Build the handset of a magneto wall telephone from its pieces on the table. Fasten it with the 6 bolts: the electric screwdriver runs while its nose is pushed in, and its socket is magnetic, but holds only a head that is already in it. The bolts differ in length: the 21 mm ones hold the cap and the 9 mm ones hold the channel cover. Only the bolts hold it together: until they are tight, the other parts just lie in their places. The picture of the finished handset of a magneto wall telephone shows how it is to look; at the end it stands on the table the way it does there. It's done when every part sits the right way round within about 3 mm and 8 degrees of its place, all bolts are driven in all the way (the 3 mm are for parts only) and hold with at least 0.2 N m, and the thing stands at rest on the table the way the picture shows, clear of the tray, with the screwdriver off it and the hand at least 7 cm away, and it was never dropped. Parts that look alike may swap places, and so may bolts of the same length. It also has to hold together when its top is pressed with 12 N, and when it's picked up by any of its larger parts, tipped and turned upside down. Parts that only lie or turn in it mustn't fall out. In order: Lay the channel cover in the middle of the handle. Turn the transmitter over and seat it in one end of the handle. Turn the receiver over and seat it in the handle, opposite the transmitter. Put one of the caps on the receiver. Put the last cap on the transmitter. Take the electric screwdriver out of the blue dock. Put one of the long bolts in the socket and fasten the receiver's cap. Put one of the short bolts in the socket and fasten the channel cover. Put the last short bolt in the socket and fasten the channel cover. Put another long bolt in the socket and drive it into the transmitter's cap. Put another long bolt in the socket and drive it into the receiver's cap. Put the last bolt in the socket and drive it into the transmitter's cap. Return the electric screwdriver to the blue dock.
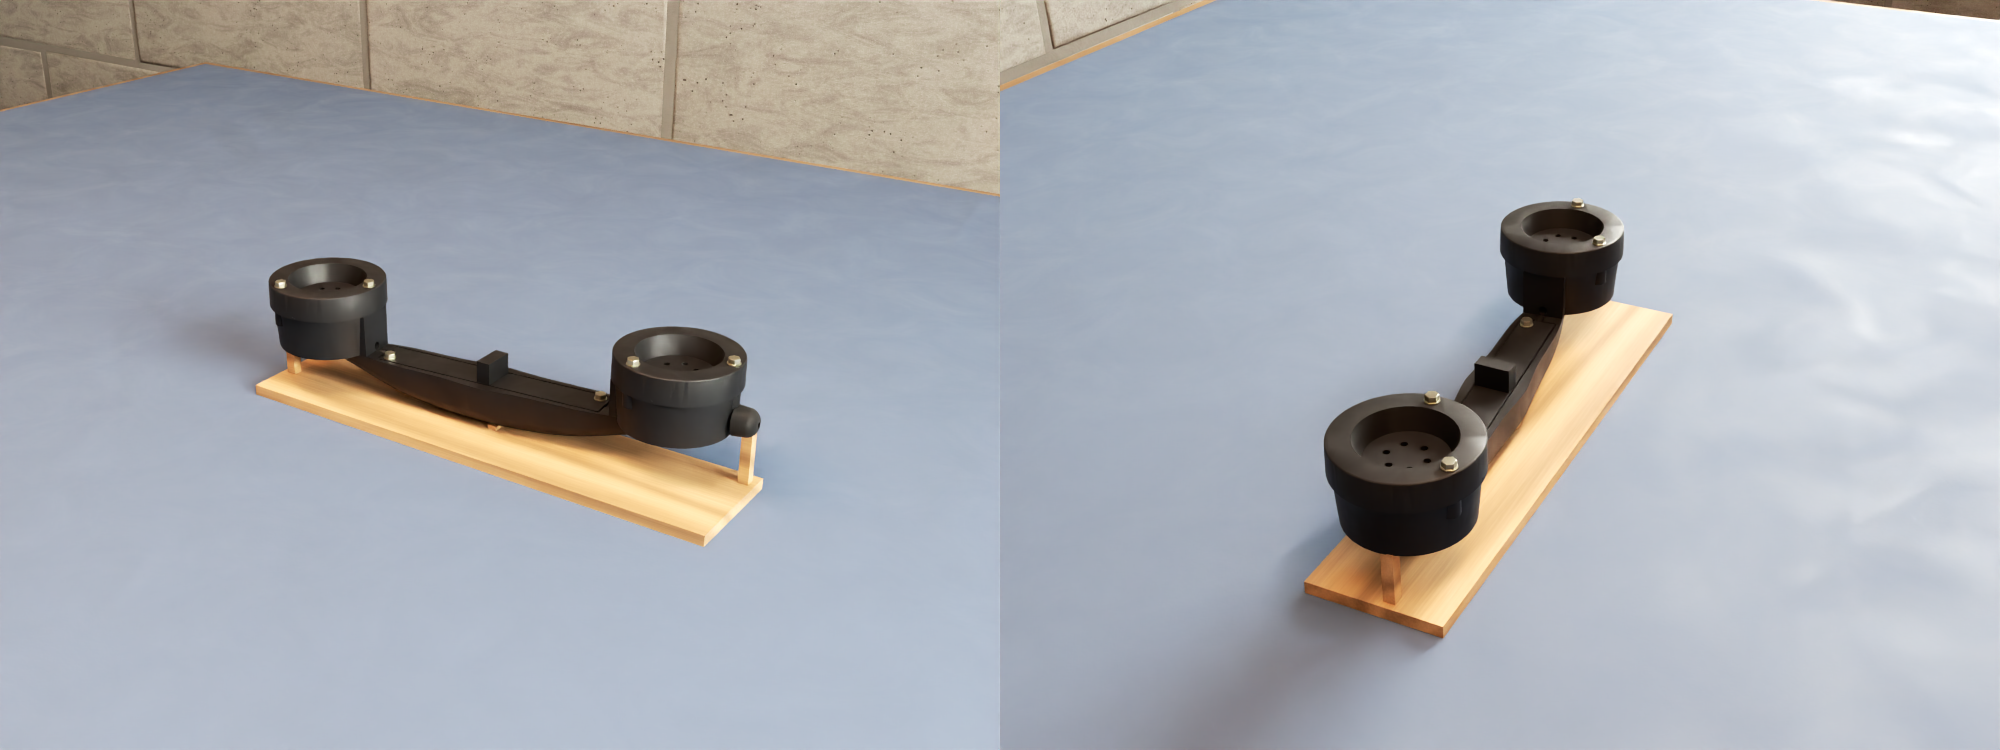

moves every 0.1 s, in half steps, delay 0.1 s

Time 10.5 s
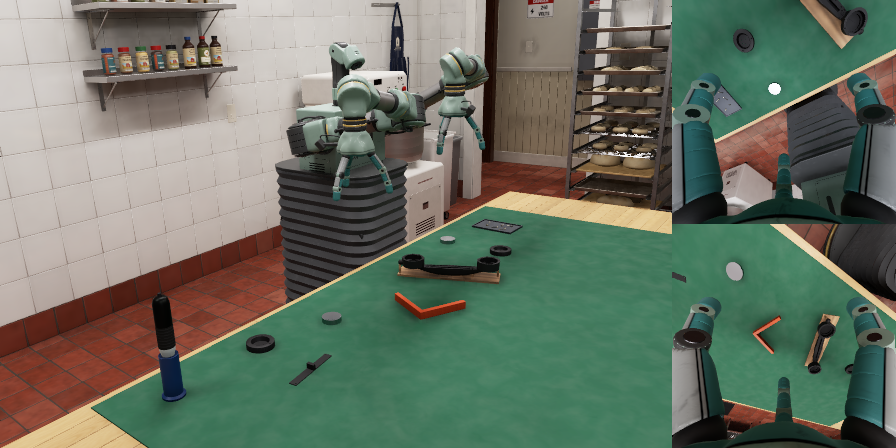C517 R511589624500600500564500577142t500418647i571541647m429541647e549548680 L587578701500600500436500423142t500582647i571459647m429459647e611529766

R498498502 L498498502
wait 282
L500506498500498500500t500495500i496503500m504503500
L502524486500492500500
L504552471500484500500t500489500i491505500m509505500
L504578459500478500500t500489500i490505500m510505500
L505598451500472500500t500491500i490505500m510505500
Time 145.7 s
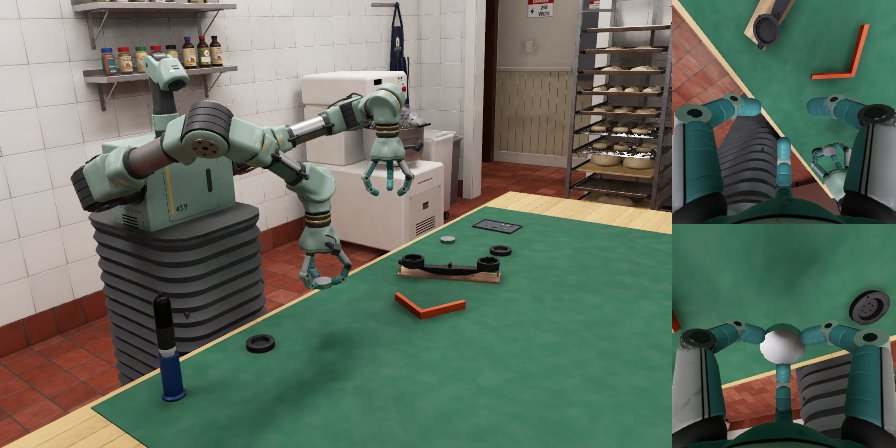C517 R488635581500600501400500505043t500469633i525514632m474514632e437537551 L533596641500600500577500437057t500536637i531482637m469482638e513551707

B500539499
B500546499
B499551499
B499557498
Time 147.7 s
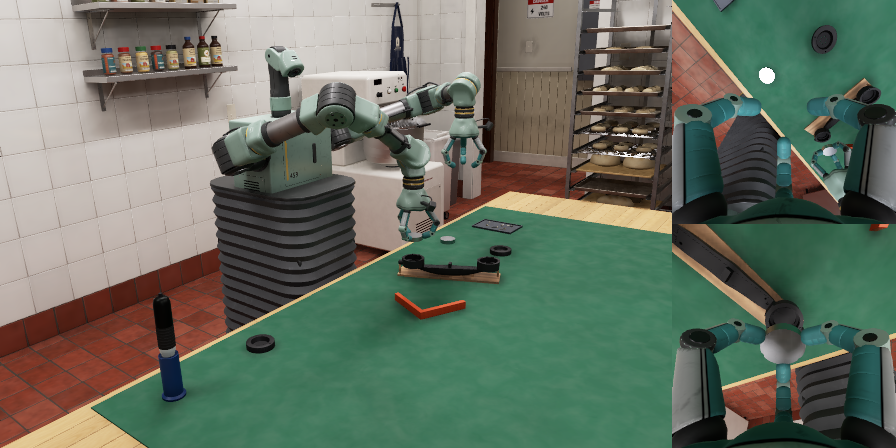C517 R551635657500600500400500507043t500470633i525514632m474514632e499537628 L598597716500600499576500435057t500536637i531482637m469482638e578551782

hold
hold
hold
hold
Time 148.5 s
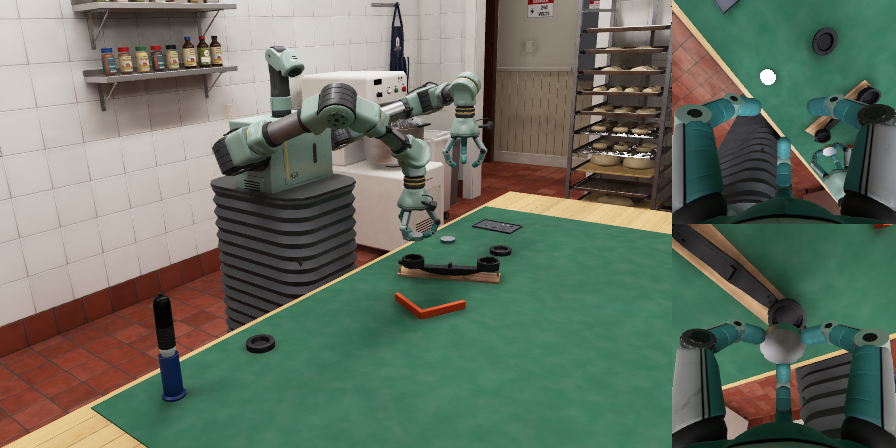C517 R552635658500600500400500507043t500470633i525514632m474514632e500537629 L598597717500600499576500435057t500536637i531482637m469482638e578551783

hold
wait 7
Ri493494497
hold
hold
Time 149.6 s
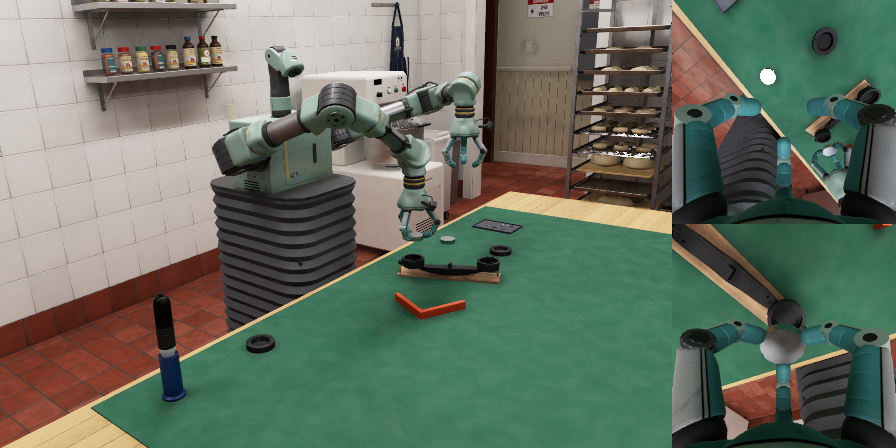C517 R551635657500600500400500507043t500470633i525514632m474514632e500537629 L598597717500600499576500435057t500536637i531482637m469482638e578551783

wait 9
Ri492495496
hold
hold
hold
hold
hold
R496504499499500496500
R495522497496500488500e500518488
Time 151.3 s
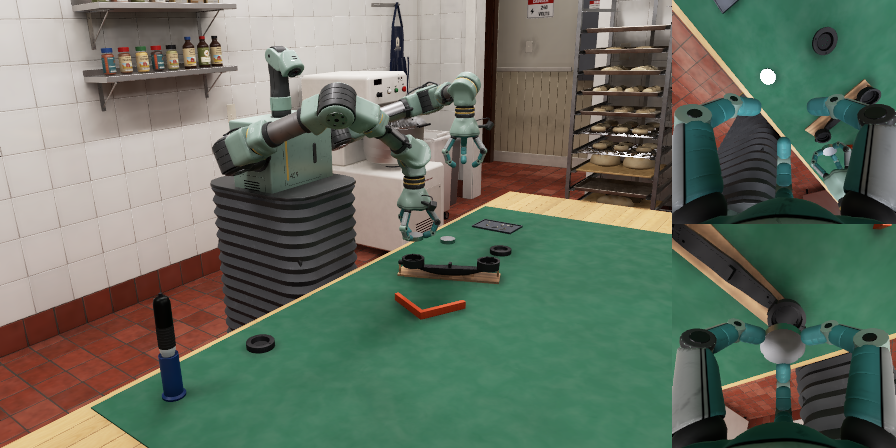C517 R551635657500600500400500507043t500470633i525514632m474514632e500537629 L598597717500600499576500435057t500536637i531482637m469482638e578551783

R493542497495500480500e501528478
R492558497494500475500e502538473
R492558501496498474500e505538477
R494548501497498482500
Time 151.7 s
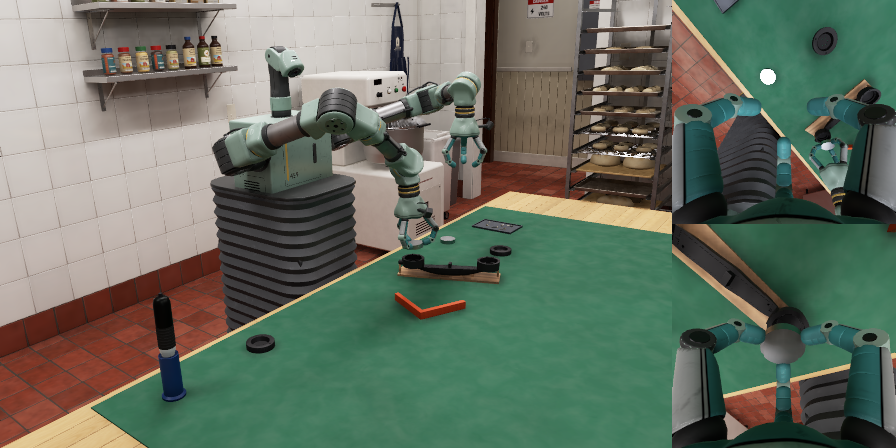C517 R551642656510599497401511507043t500470633i525514632m474514632e500540626 L598597717500600499576500435057t500536637i531482637m469482638e578551783

R494534503499500490500
R496518501
R494508501
R492500501
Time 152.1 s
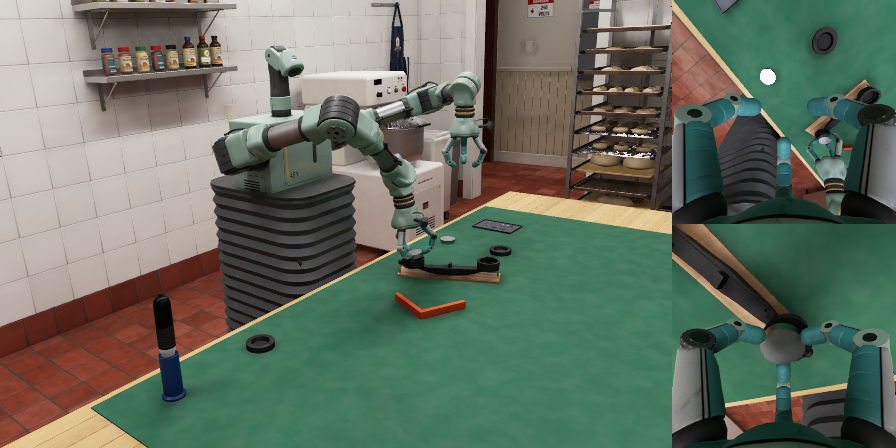C517 R551649657516599496402517507043t500470633i525514632m474514632e501544625 L598597717500600499576500435057t500536637i531482637m469482638e578551783

R490498501
R490498499m509494496
R492498499
R494496499501500504500
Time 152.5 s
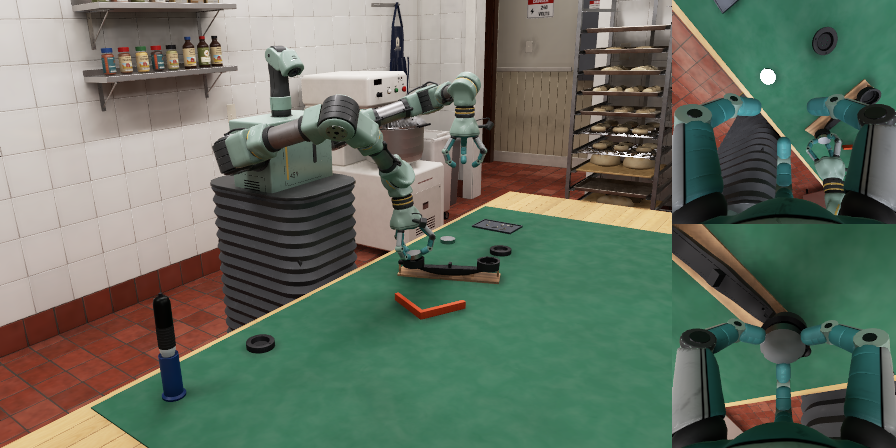C517 R550649657516599496402517507043t500470633i525514632m474514632e500544625 L598597717500600499576500435057t500536637i531482637m469482638e578551783

R496498501501500506500
R496500501501500510500
R496502503504500512500
R496502501504500514500
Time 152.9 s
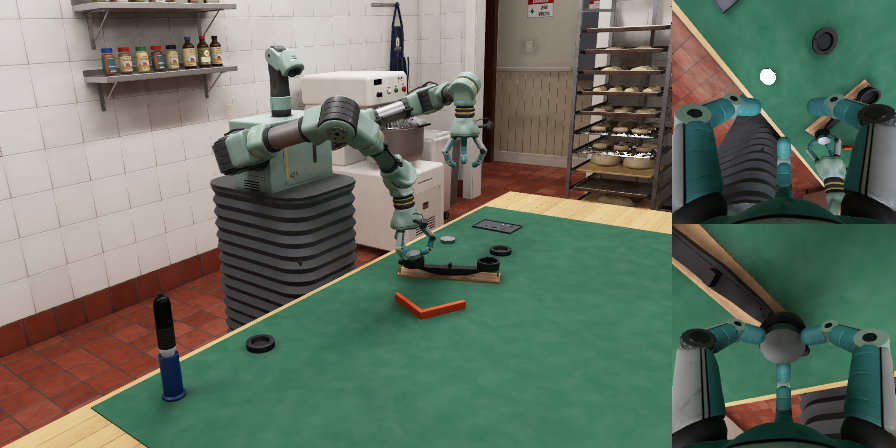C517 R550649657513599497401513507043t500469633i525514632m474514632e501544625 L598597717500600499576500435057t500536637i531482637m469482638e578551783

R496504501504498516500
R496504499502498516500
R496502501502496514500
R498500500501496510500t500509495i492495496m509494496
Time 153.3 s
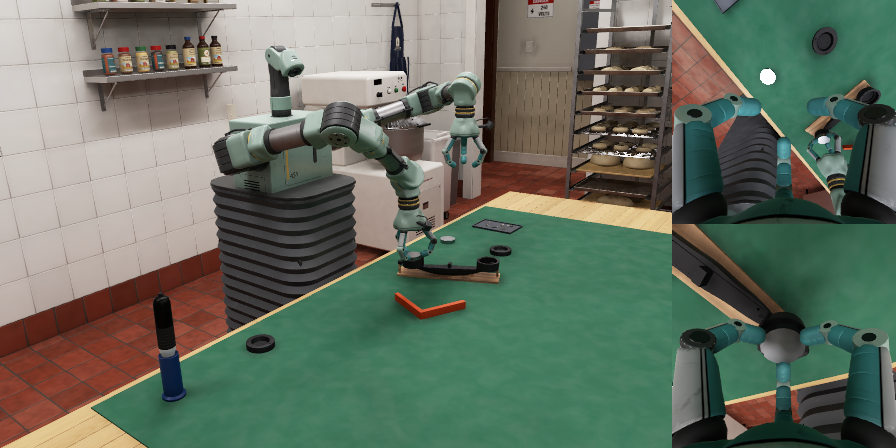C517 R550650657504600499400504506042t500470633i524513632m475513632e502547625 L598597717500600499576500435057t500536637i531482637m469482638e578551783

R498498500503498508500
R498498500503504504500
R498496500500508502500
R498496500500504500500
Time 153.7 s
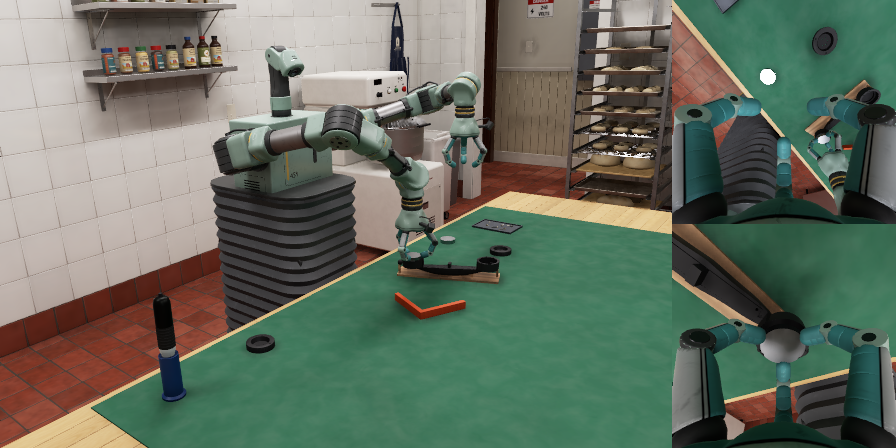C517 R550650657499600501400499506041t500470633i524513632m475514632e502549625 L598597717500600499576500435057t500536637i531482637m469482638e578551783

hold
R498498498500498498500
Rm509493495
R498498498
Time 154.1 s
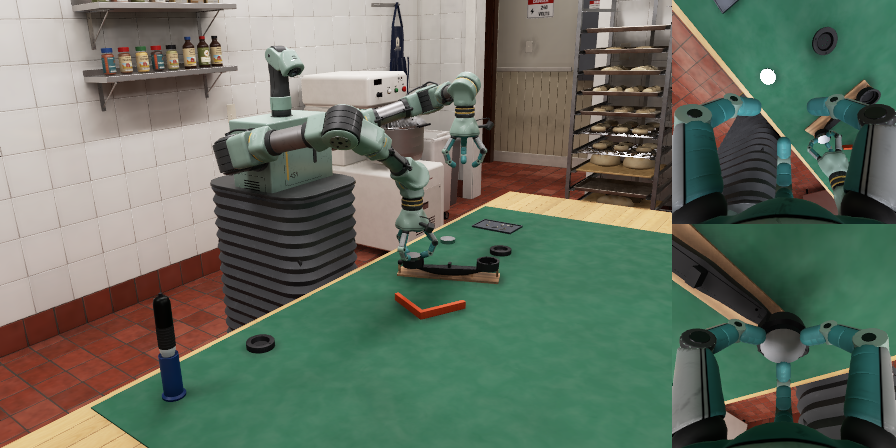C517 R550650657499600500400499507041t500470633i524514632m475514633e502549625 L598597717500600499576500435057t500536637i531482637m469482638e578551783

hold
hold
hold
hold
hold
hold
Ri493494496
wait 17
Rm509493494
hold
Rt500506497i496496498m506495497
Rt500501500i499499500m501499500
Rt500499500i501501500m499501500
Rt500497500i502501500m498501500
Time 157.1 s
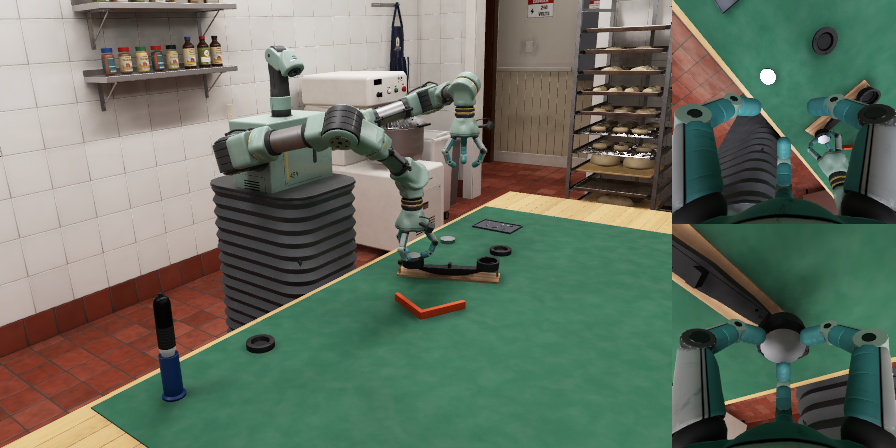C517 R550650657500600500400500507042t500470633i524514632m475514633e502549625 L598597717500600499576500435057t500536637i531482637m469482638e578551783

Rt500496501i503502501m497502501
hold
R496490501t500497503i505503504m496503504
R498470500m495503505
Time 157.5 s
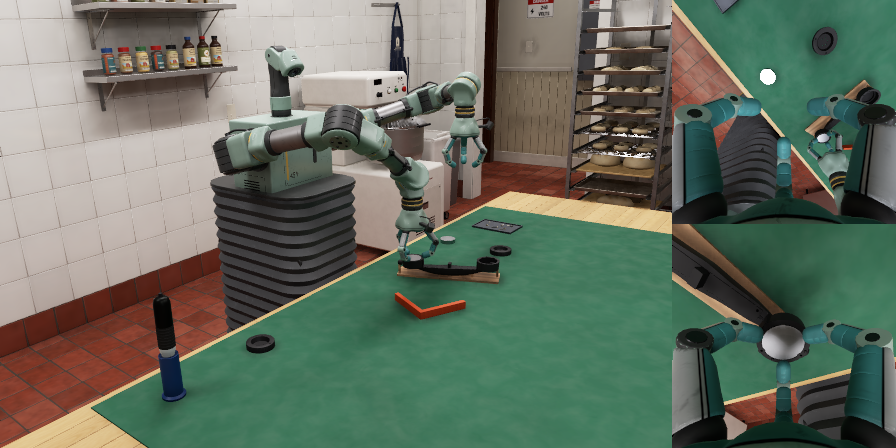C517 R550650657500600500400500507048t500467633i527515633m472515633e502549625 L598597717500600499576500435057t500536637i531482637m469482638e578551783

R498450500i503502503m495503505
R498432500m498501502
R494434499t500501500m501500500
R496454499m501500499
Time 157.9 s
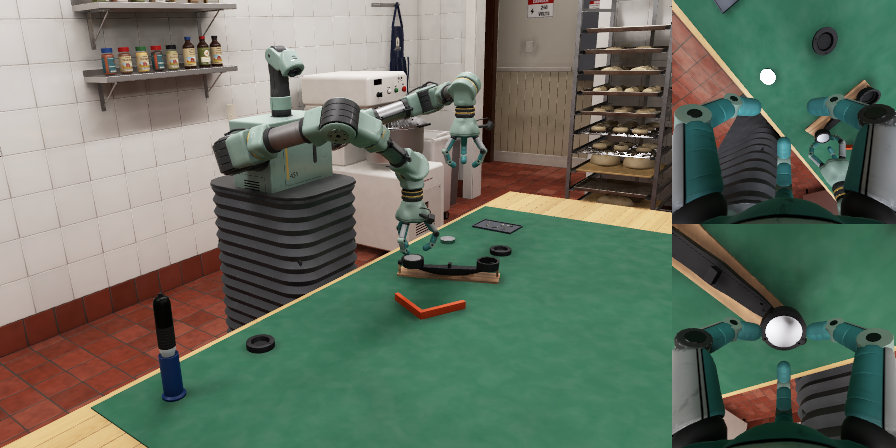C517 R550642657500600500400500507055t500465636i531518636m468518638e501545625 L598597717500600499576500435057t500536637i531482637m469482638e578551783

Rt500500501
Rt500499501
R498496500
hold
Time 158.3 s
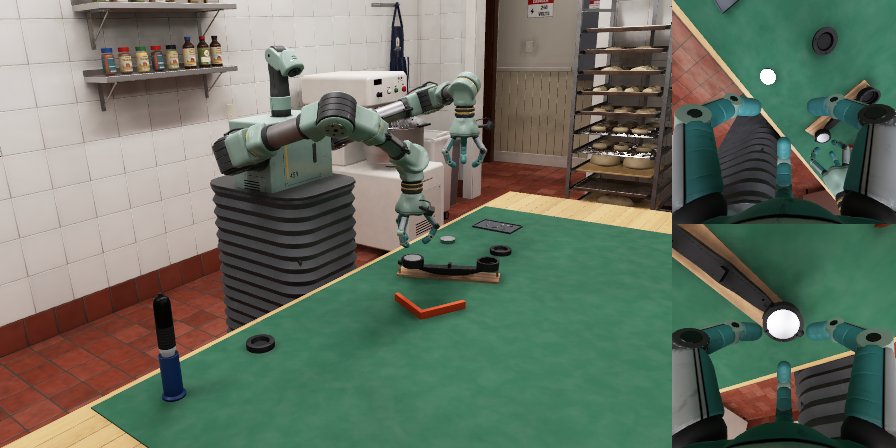C517 R550638657500600500400500507055t500465637i531518636m469518637e499541625 L598597717500600499576500435057t500536637i531482637m469482638e578551783

hold
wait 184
L496500501
L492520503500490500500
L487546508500478500500t500499499m501500499
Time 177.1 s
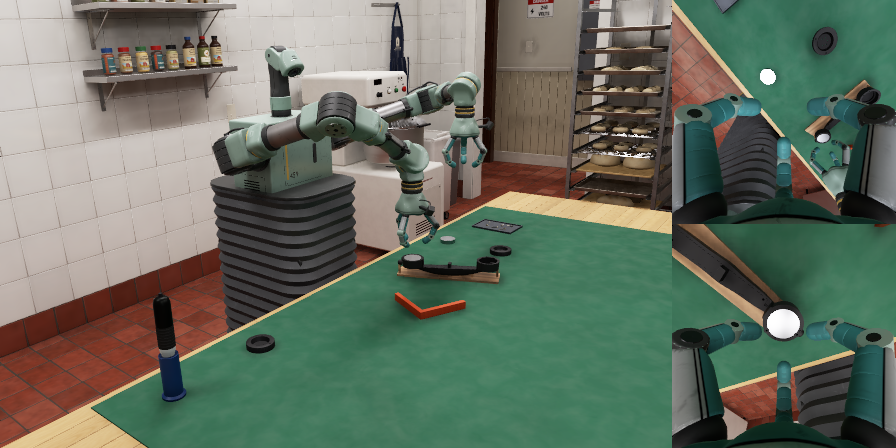C517 R550638657500600500400500507055t500464637i531518636m469518637e499541625 L598597717500600499576500435057t500536637i531482637m469482638e578551783

L480578513500464500500
L474600518500456500500t500499499m501500500
L473616520500448500500i499500499m500500499
L471624522500444500500i499500500m500501500
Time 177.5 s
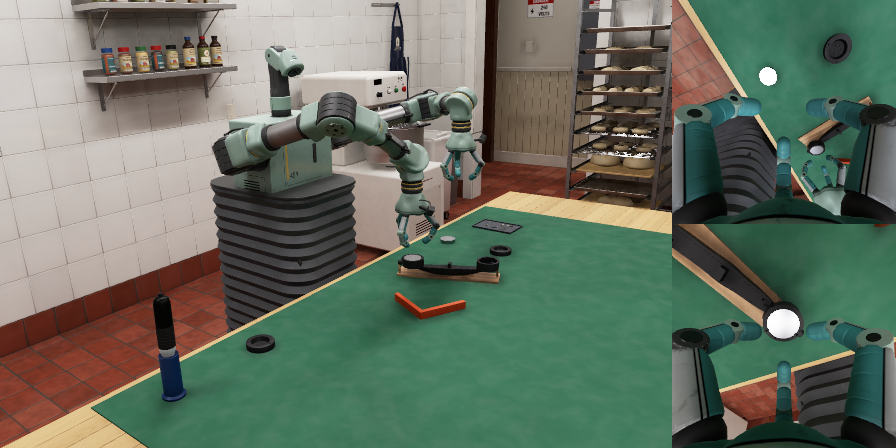C517 R550638657500600500400500507055t500464637i531518636m469518637e499541625 L595610719500600500588500452055t500535636i531482637m470482637e579558786

L471628524500442500500t500498500i496502499m504503499
L471628524500442500500t500494498i492505497m508505497
L473618524500446500500t500492498i490506496m510506496
L477606520500452500500t500501499i502499499m498499499
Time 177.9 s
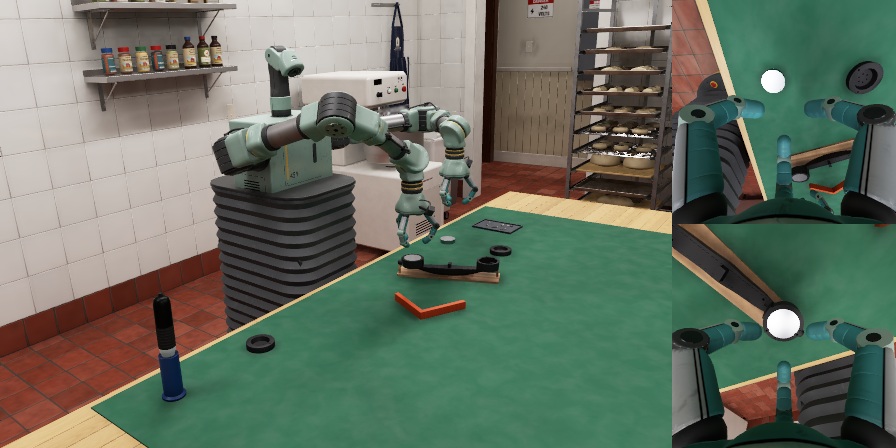C517 R550638657500600500400500507055t500464637i531518636m469518637e499541625 L591632723500600500599500483045t500532635i526485635m474485635e577568791

L481588519500460498500t500503499i504498499m495497499
L482570517500468498500t500505500i506496501m493496501
L488542512500478498500i503498501m497498501
L491518505
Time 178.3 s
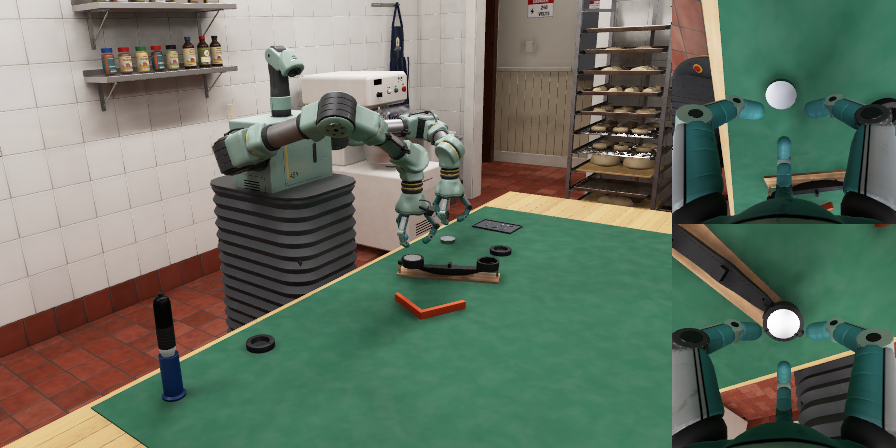C517 R550638657500600500400500507055t500464637i531518636m469518637e499541625 L588647726500600500600500506050t500534634i528484634m471484634e576575794

L496502501500496500500
L496498501
hold
hold
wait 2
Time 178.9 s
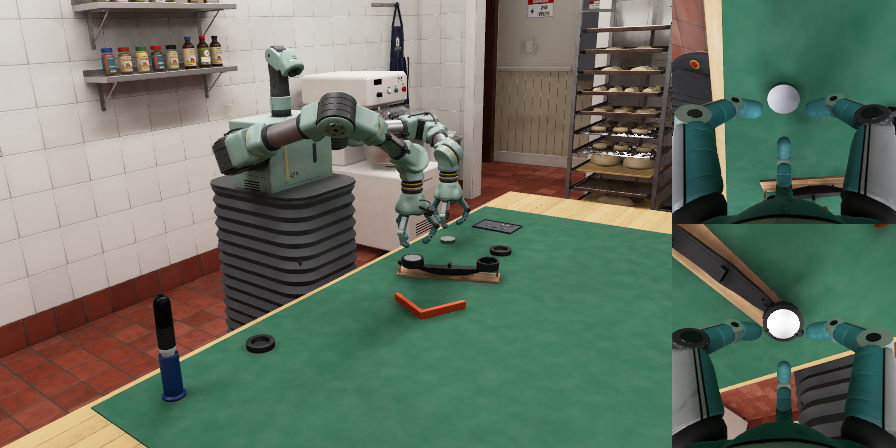C517 R550638657500600500400500507055t500464637i531518636m469518637e499541625 L587649726500600500600500510052t500534634i529483635m471483635e576577794

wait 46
L498498498500494500500
L498506500500472500500
L496514501500446500500
L496520501500426500500
L496520501500418500500e501510496
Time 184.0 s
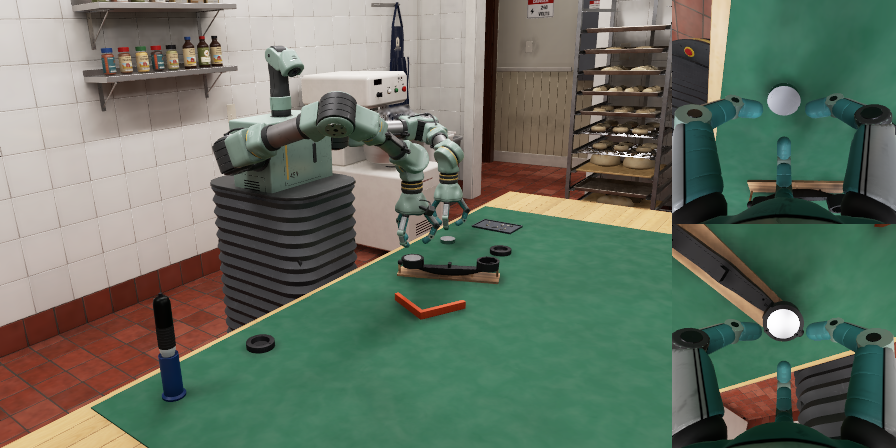C517 R550638657500600500400500507055t500464637i531518636m469518637e499541625 L587651726500600500596500527052t500534634i529483635m471483635e576577794

L496518501500418500500
L498518500500418500500
L498520500500418498500
L498524500500420498500
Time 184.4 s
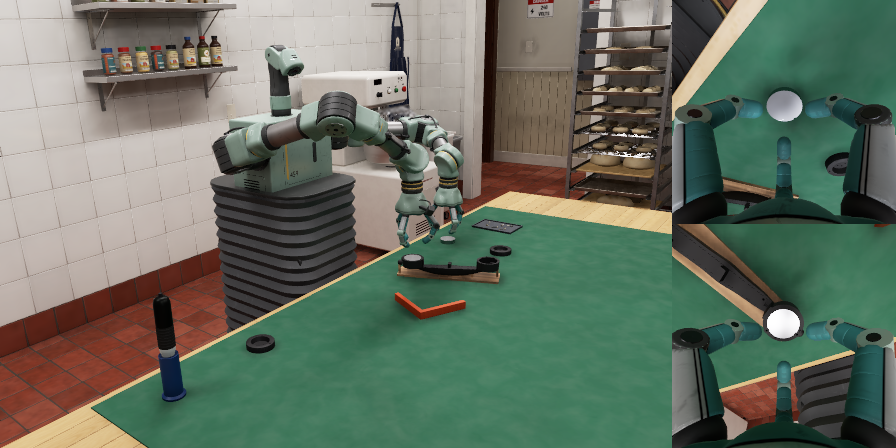C517 R550638657500600500400500507055t500464637i531518636m469518637e500541625 L587654726499600500573501569052t500534634i529483635m471483635e576579794

L496532501500426500500
L496538503500436500500
L496540503500458500500
L496536503
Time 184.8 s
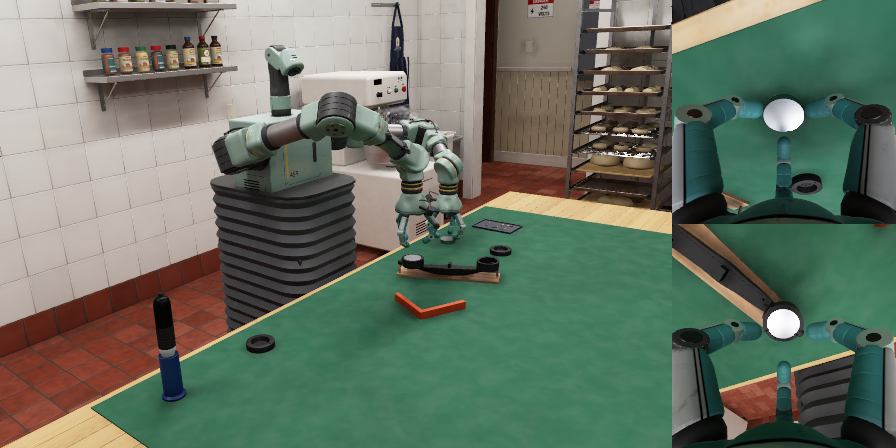C517 R550638657500600500400500507055t500464637i531518636m469518637e500541625 L587660726500600500539500592052t500534634i529483635m471483635e575583794

L496522501
L496510501500498500500
hold
Lt500499499
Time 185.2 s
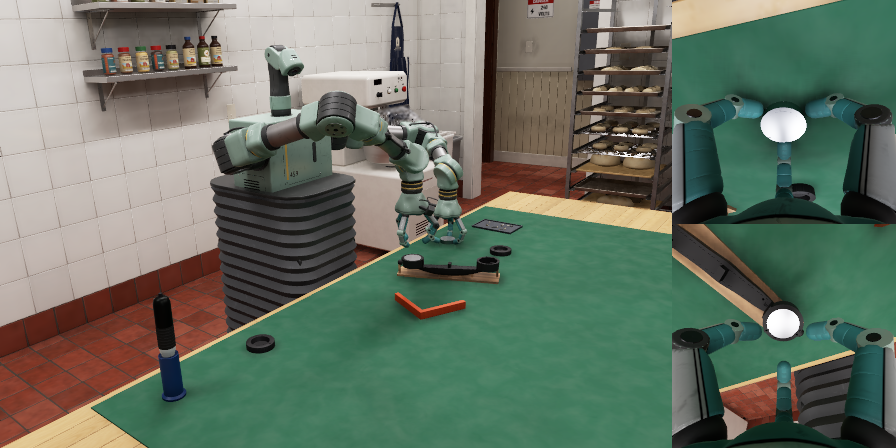C517 R550638657500600500400500507055t500464637i531518636m469518637e500541625 L587664726500600499533501594052t500534634i529483635m471483634e575585793

hold
Lt500499500i501499501m500499501
Lt500501501
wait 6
Li501498502
Lm500499502
Lt500502501
hold
hold
Lt500501501m499498501
hold
hold
Li502498501
hold
hold
Lt500502501
Li502498501
hold
hold
hold
hold
Lm498499502
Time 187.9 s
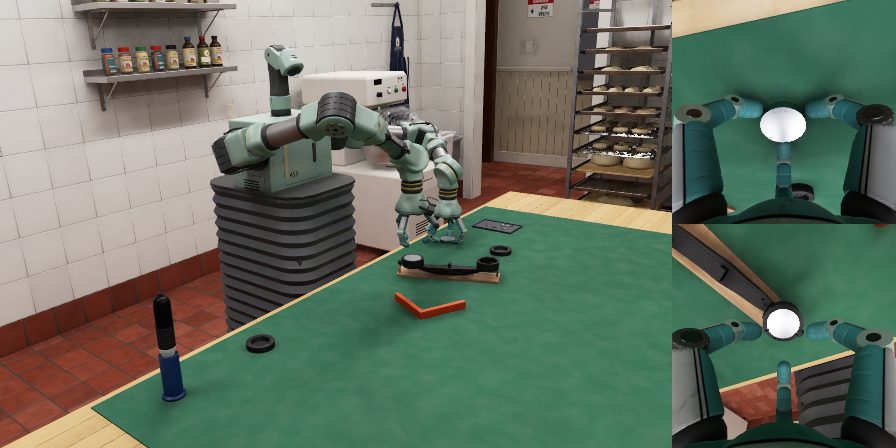C517 R550638657500600500400500507055t500464637i531518636m469518637e500541625 L587664726500600499533501594052t500534635i530483635m471483635e575585793

Li502497501
hold
Lt500501500
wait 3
Li501498501
hold
Li501499502
hold
Lt500499500
Lm498498501
hold
hold
Li502499501
hold
L498502500
L498500498t500501501
L497496494
hold
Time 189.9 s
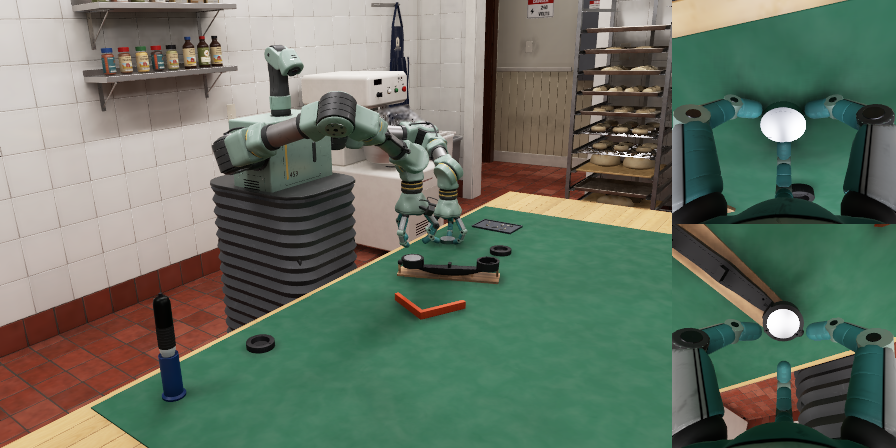C517 R550638657500600500400500507055t500464637i531518636m469518637e500541625 L587664726499600499533501595052t500534635i530483635m471483635e575585793

Li501500501
Lm498498501
Lt500498499i498501498m501500499
Lt500495498i495502498m504503498
Li495502497m505503497
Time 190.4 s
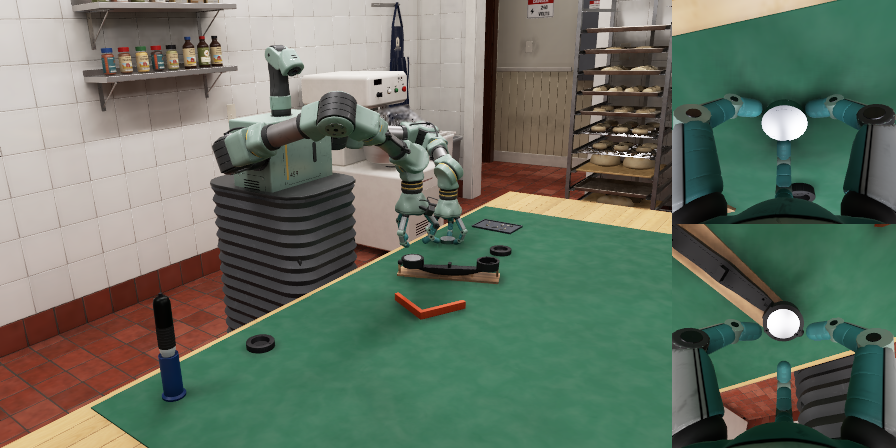C517 R550638657500600500400500507055t500464637i531518636m469518637e500541625 L587663726500600500533500595053t500534635i530483635m470482635e576585793

Lt500499499i496502498
Lt500502501i501500500m500500499
Lt500499500i497502499m504502499
Lt500494498i492505496m509505496
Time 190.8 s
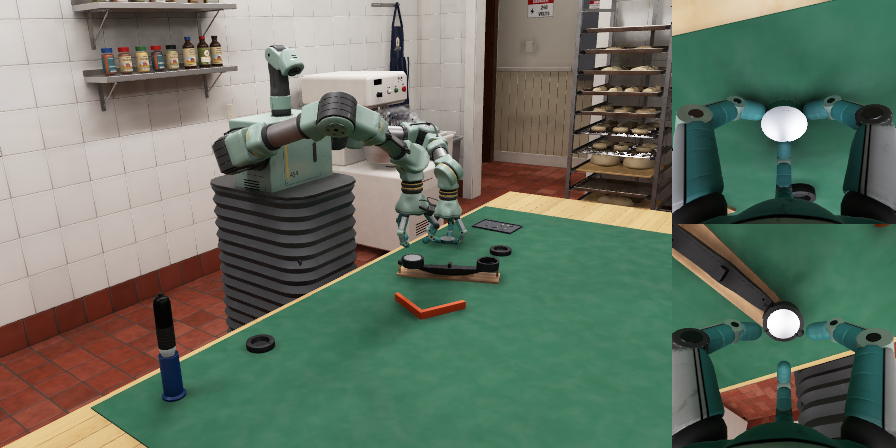C517 R550638657500600500400500507055t500464637i531518636m469518637e500541625 L587664726499600500533500594047t500532634i527485633m473484633e576585793

Lt500492497i489506495m511506495
hold
Lt500492495i489506494m511506494
hold
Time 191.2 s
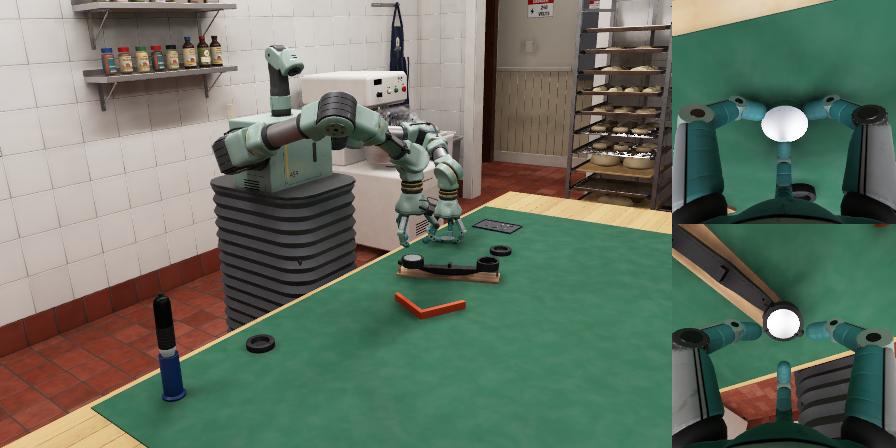C517 R550638657500600500400500507055t500464637i531518636m469518637e500541625 L587664726499600500533500594044t500531634i526486632m474485633e576585793

hold
hold
hold
Li489505495
hold
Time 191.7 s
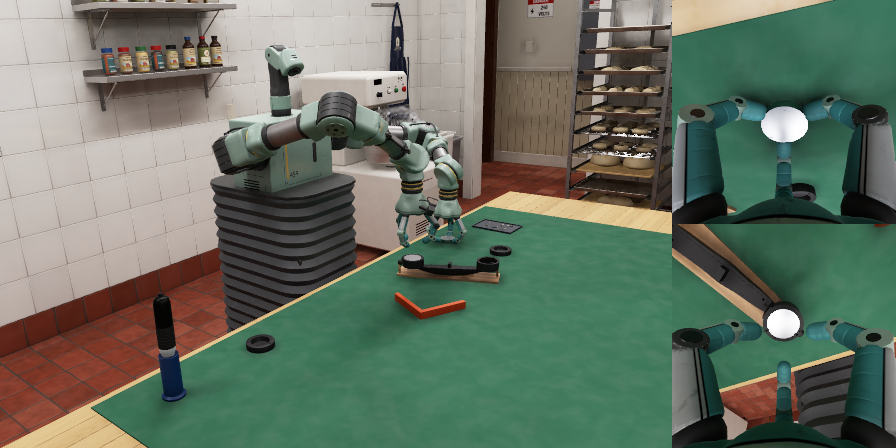C517 R550638657500600500400500507055t500464637i531518636m469518637e500541625 L587664726499600500533500594044t500530632i526486632m474485632e576585793

hold
R496498499 L496492501
R490492489507498495500 L496472501
R483486478514494488500 L496446501
R473478464525492478500 L493414497498502500500
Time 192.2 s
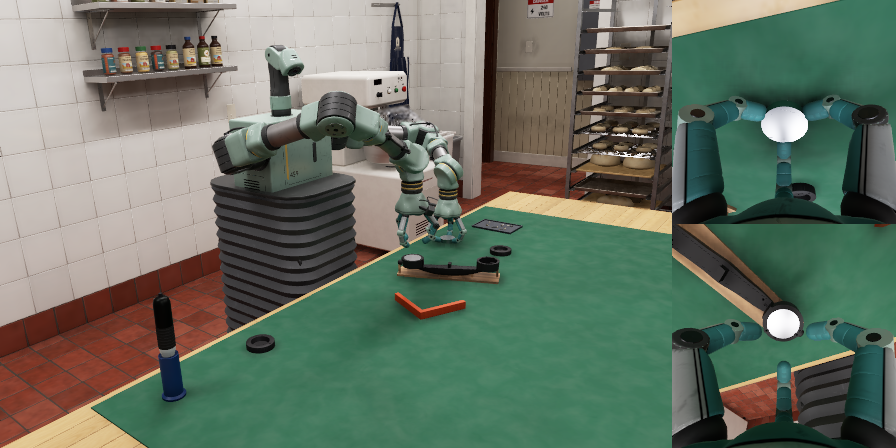C517 R550638656500600501400500507055t500464637i531518636m469518637e499541624 L587663726499600500533500594044t500530632i525486632m474485632e576584793

R465474455531490473500m501500499 L488392490496506503500
R462470449534488467500 L480386471489518508500t500493497e504460501
R462470447535488465500 L475392451480532515500
R464470447535488465500 L468414432469546521500
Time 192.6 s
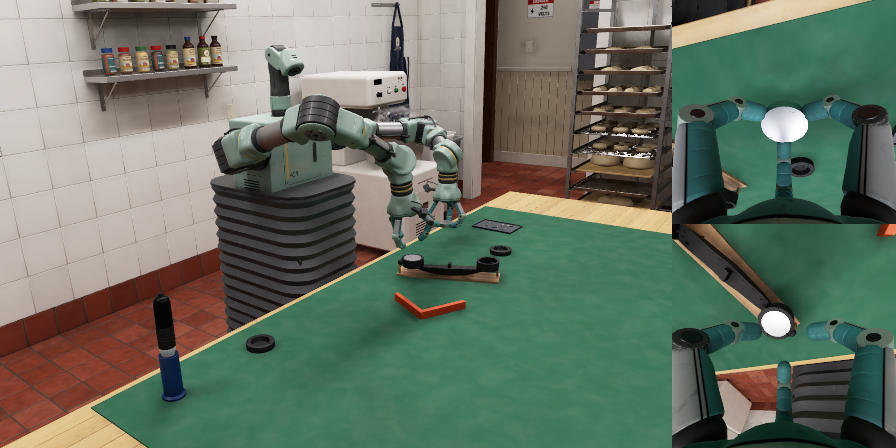C517 R546635650513598516401513502054t500465637i531518636m470518636e486542607 L586647724498600497536503593044t500530632i525486632m474485632e575579795

R464472447537488464500 L466432420461554522500
R464474447537488462500 L463450412456556520500
R460476445537488460500t500501500i499499500m501499500 L465458408452556517500
R459476443535488461500t500501499i499500499m500499499 L465462408450554515500
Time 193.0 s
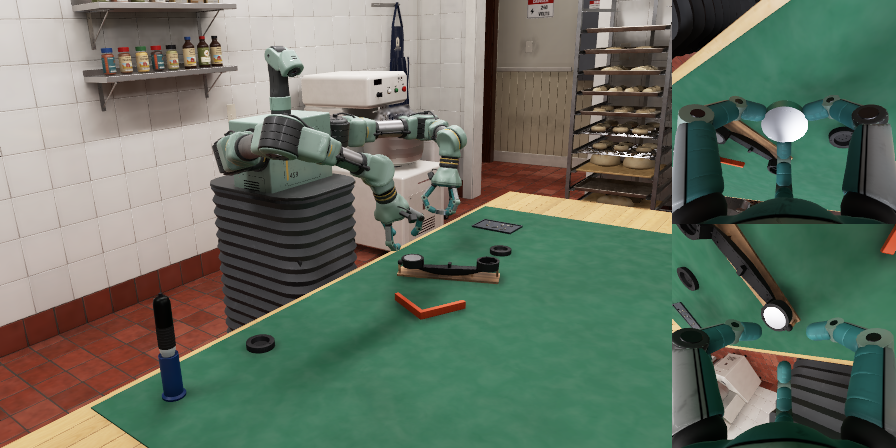C517 R541630642531587538406534500054t500465637i531518636m470518636e465550589 L580635712483597480559526577044t500530632i525486632m474485632e577576792

R457476443533490461500 L463464410447554512500
R459476443533490461500 L463466414445552508500
R459478443532492459500 L461468415442550506500
R459478443532492459500 L459470415440546503500
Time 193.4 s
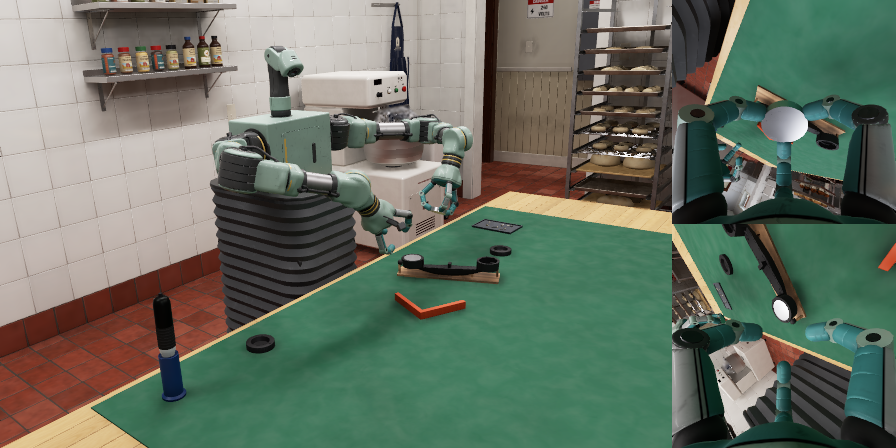C517 R535626633546569556416554503052t500466636i530517636m470517635e442566579 L574629696467586461576549544044t500530632i525486632m474485632e579579788

R459478443532492457500i499499500m501500500 L455472414437544501500
R460476445532494457500t500500499i500499500 L453470412437540499500
R460476447532494457500 L456470407435538497500e509544452
R462474449532496457500 L460470405433534496500
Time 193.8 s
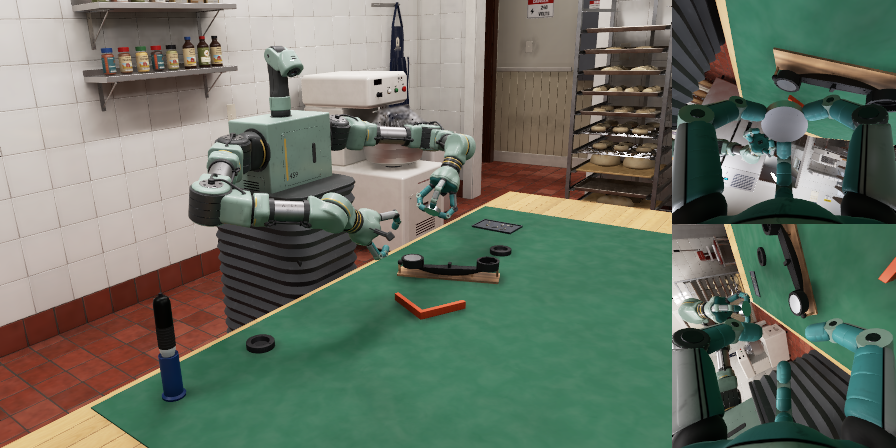C517 R528621624557545569430571511052t500466636i529517636m470517635e425583578 L566624681453569444581558503044t500530632i525486632m474485632e580586783

R467474450532496455500 L462470402430532494500
R479474465530498455500i500501500 L460470405430528492500i489506494
R493476483528498458500 L459470409430526490500
R520480515522498469500 L455474414428520488500
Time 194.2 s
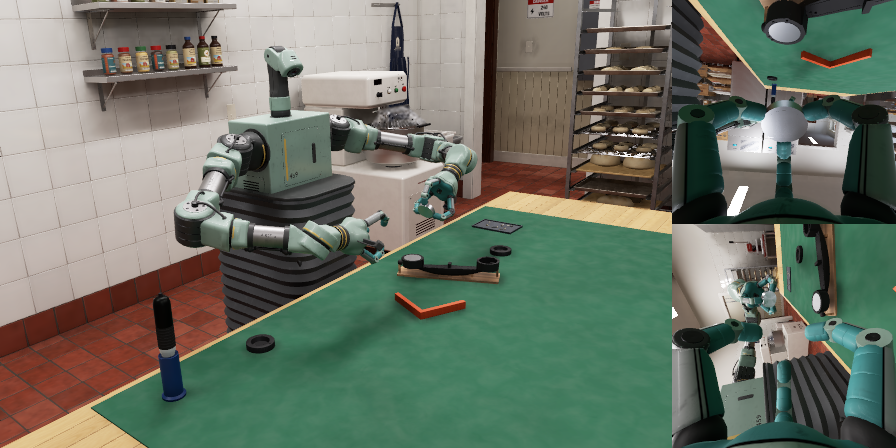C517 R523617615564517575450583524052t500466635i530517636m471517635e416595581 L559618664442546432580549466044t500530632i525486632m474485632e581595773

R540486541e544536508 L453478416428516488500m511507494
R553492557507500493500 L446488421428512488500
R549494560502500498500 L445496427432508488500
R543496557 L447502439440506488500
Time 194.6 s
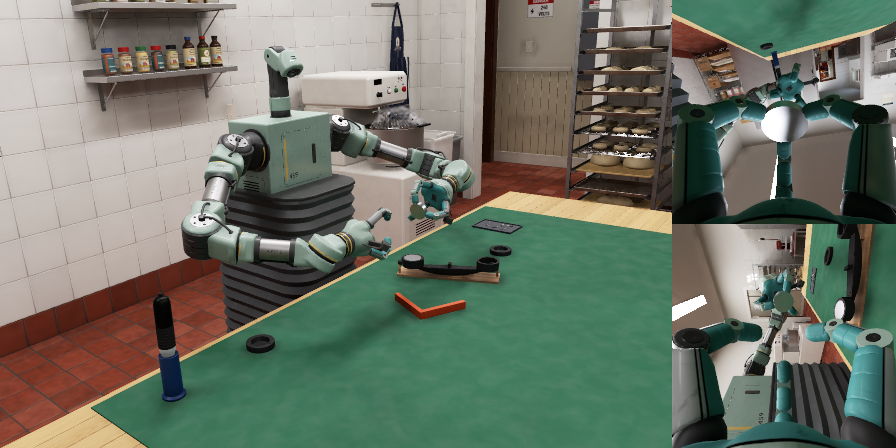C517 R528614619564500577461586532052t500466635i529517636m471517635e421602582 L552614649437520425577524441043t500530632i525486632m474486632e578609762

R536496551 L457500452452502491500
R533498546 L472498472471500494500
R532498542 L486498488m512506494
R532498540
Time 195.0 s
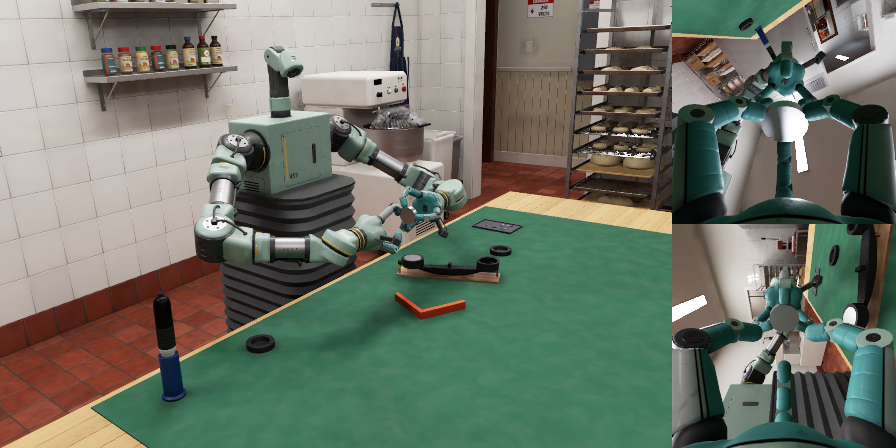C517 R535614628564500577461586533052t500466635i529517636m471517635e427605583 L544614640435501424576501435043t500530632i525486632m474486632e571622754

R530500540 Lt500493498
R527500536
R523498531
R513498520 Li489505495m511506494
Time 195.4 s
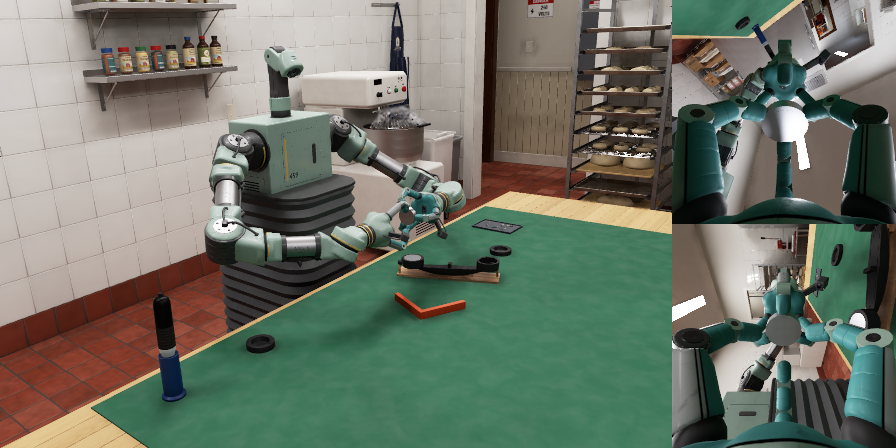C517 R540614634564500577461586532052t500466635i529517636m471517635e433606584 L544614639436500423577500436044t500531633i525486632m475486632e571623754

hold
hold
hold
Lt500492497
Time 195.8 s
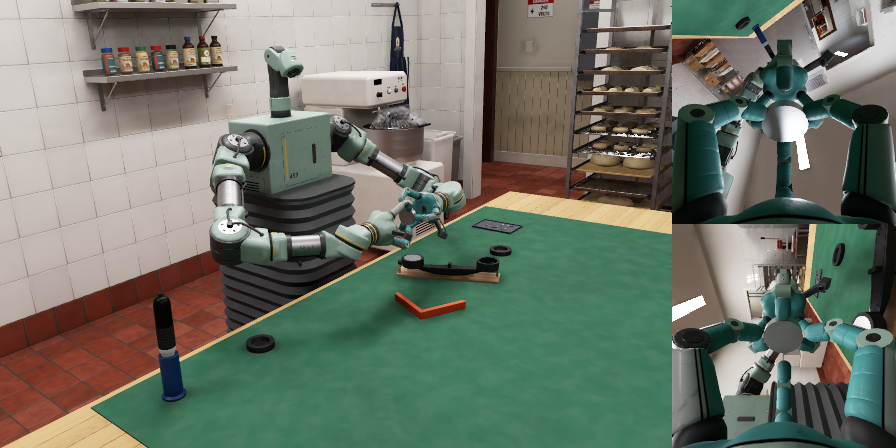C517 R542614637564500577461586532052t500466635i529517636m471517635e435607585 L544614639436500423577500436043t500531633i525486632m475486632e571623754

hold
hold
hold
hold
hold
hold
hold
hold
hold
hold
hold
hold
hold
hold
R498496502
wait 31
Li490506495
R503498506e508494499
R508496513500502500500
R513496522 Lt500492496i489505495
R514496528
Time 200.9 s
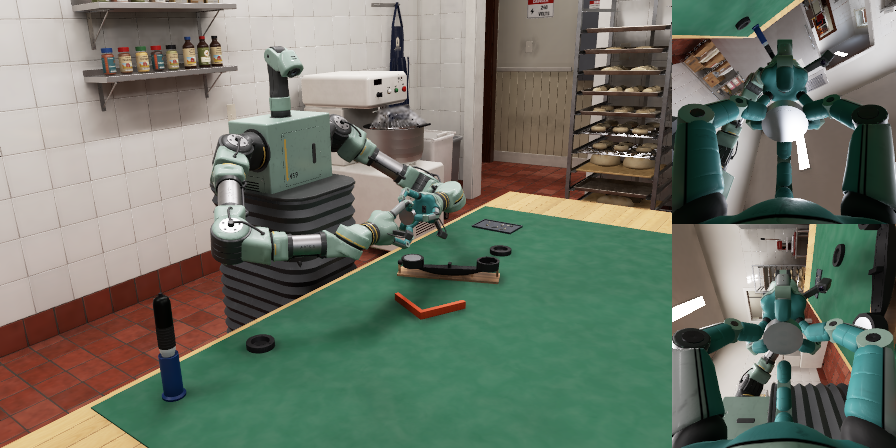C517 R543614638565500576462586533052t500466635i529517636m471517635e435606584 L544614639436500423577500436043t500531633i526486632m475486632e571623754

R512498525
hold
R501498506498500500500
hold
